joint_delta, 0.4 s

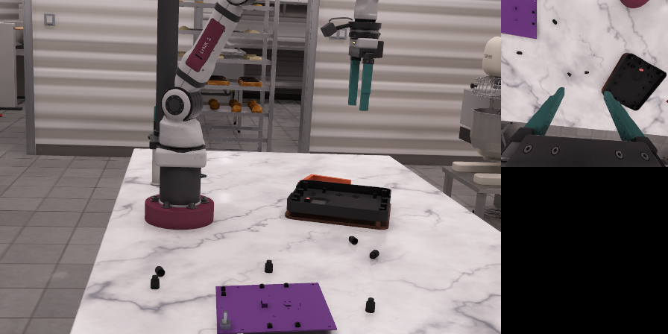R joints 25 21 72 -33 104 -59, 379 -176 328, 0 0 -100, -3 100 0, 77. Camera -8 -1574 498, 11 97 -22, 99 -10 5

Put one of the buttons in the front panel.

R521506580595381376450
